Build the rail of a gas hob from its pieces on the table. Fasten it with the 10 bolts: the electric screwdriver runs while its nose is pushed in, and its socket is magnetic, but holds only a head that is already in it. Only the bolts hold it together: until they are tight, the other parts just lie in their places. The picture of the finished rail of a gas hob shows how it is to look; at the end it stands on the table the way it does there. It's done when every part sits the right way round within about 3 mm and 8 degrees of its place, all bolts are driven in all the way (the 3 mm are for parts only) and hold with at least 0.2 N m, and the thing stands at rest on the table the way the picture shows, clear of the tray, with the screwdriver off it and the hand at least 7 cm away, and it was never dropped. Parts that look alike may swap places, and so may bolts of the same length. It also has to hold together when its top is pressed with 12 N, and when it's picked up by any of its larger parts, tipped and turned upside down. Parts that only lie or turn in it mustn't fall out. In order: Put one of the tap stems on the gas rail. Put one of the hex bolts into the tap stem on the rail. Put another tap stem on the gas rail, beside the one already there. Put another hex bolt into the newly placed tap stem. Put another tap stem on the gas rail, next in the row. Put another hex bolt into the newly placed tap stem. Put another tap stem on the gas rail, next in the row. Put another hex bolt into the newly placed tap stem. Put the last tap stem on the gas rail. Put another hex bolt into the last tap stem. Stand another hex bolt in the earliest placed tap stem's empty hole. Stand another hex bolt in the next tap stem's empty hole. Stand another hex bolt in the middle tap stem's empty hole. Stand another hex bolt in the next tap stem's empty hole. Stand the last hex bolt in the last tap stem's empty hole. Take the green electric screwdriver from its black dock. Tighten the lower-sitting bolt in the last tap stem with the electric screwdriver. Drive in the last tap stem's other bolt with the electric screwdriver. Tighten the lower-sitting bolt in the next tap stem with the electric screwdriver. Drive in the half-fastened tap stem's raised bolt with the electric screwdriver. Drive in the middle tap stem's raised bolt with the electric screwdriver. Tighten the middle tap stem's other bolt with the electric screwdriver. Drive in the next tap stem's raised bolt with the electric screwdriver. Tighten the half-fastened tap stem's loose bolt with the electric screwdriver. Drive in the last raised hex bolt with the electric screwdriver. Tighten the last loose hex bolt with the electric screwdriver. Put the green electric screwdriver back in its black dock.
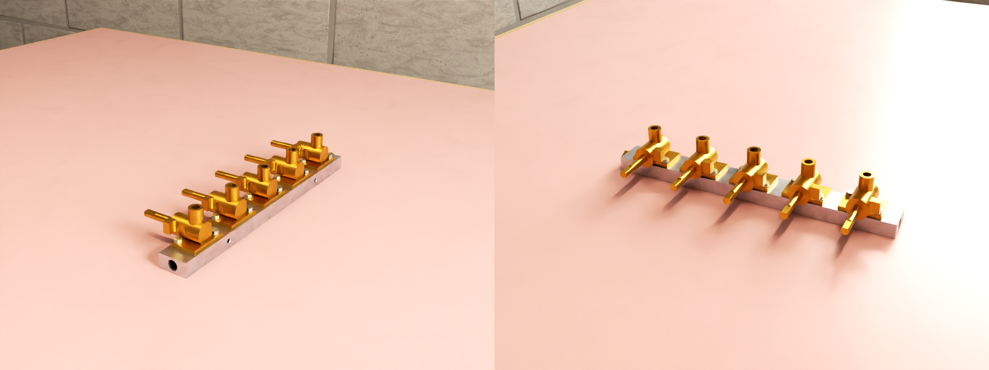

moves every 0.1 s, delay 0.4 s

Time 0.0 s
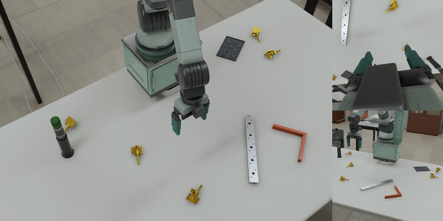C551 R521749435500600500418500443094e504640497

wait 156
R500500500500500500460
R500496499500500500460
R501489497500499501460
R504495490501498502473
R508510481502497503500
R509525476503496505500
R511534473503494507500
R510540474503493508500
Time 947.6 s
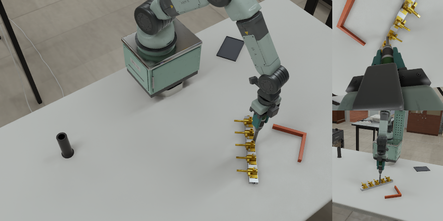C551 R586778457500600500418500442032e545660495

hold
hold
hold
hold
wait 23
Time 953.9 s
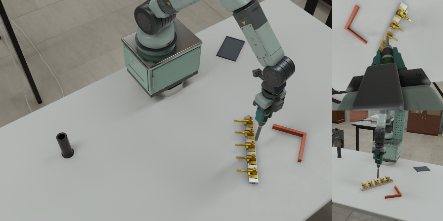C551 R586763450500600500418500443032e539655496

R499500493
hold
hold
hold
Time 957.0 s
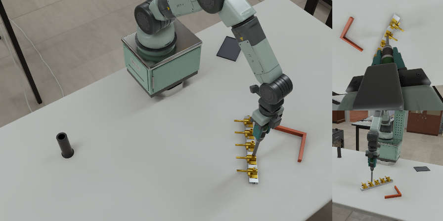C551 R583769439500600500418500443032e540661488

hold
hold
hold
hold
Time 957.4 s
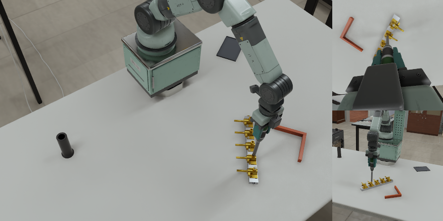C551 R583769439500600500418500443032e540661488

hold
hold
hold
hold
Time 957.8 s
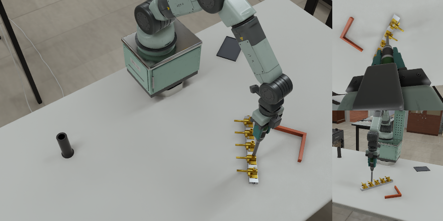C551 R583769439500600500418500443032e540661488

hold
hold
hold
hold
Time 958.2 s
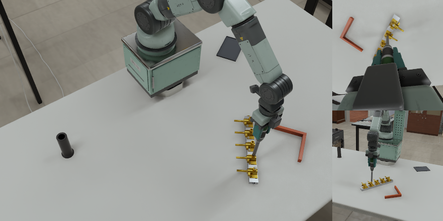C551 R583769439500600500418500443032e540661488

hold
hold
hold
hold
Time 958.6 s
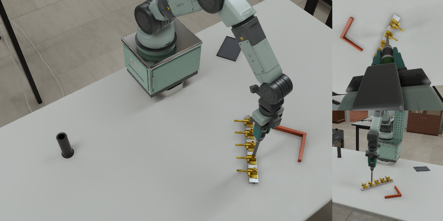C551 R583769439500600500418500443032e540661488

hold
R500500500
R500496500
R500494500
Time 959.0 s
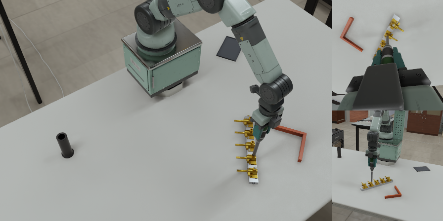C551 R583769439500600500418500443032e540661488

R500492500
R500491500
R500491500
R500493500
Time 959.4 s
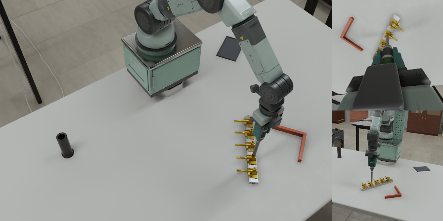C551 R583768439500600500418500443032e539661488

R500496499
R498497496
R495498493
R494501491
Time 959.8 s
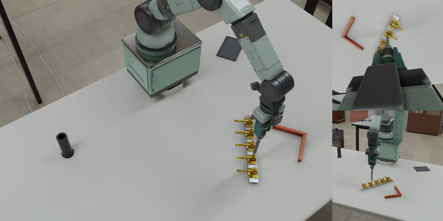C551 R583765439500600500418500443032e539659489

R495504492
R497508495
R499512498
R500514500
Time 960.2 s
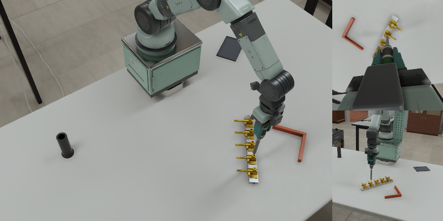C551 R582764438500600500418500443032e538659489

R500513500
R500510500
R499507500
R499505500
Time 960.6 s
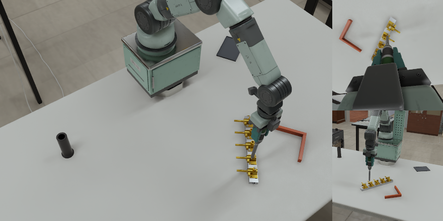C551 R581767435500600500418500443032e538661486

R500503500
R501503500
R501502500
R500501500
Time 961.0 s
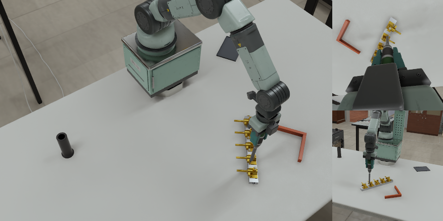C551 R580772435500600500418500443032e539664485

hold
hold
hold
hold
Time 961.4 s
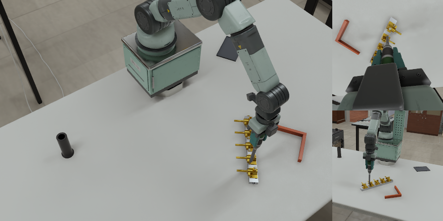C551 R581774435500600500418500443032e540664484

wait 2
R500500500
R500501500
R500502500
R500502500
R500502500
hold
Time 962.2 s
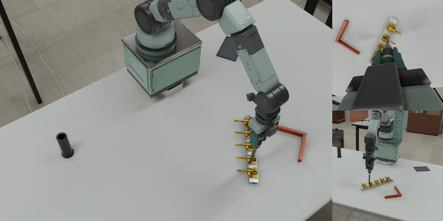C551 R580774435500600500418500443032e540665484

R500500500
hold
hold
hold
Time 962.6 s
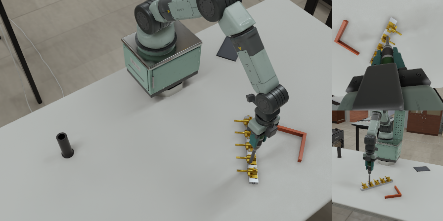C551 R580776435500600500418500443032e540665484

hold
hold
R500500500
R500502501
R499505501
R499506501
hold
R500505501
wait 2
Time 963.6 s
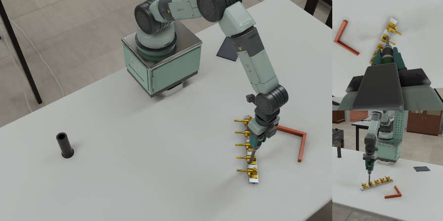C551 R580776435500600500418500443032e540665484

R499505501
hold
hold
R500505501
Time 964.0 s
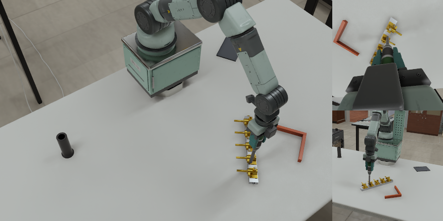C551 R580777435500600500418500443032e540666484

hold
hold
R499505501
hold
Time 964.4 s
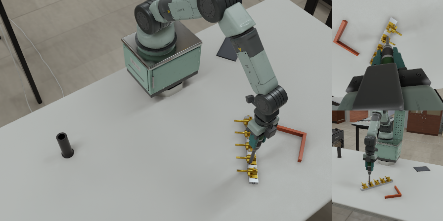C551 R580777435500600500418500443032e540666484

R499506501
hold
hold
hold
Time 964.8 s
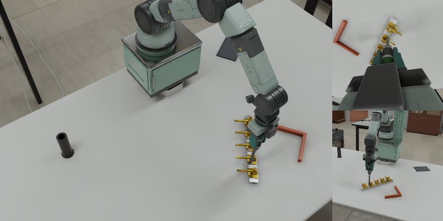C551 R580777435500600500418500443032e541666484

hold
hold
hold
R500506501
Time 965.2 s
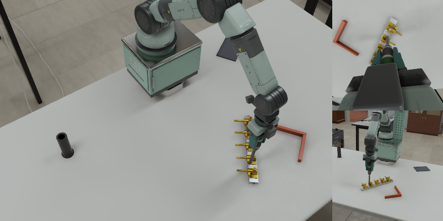C551 R580777435500600500418500443032e541666484

hold
hold
hold
hold
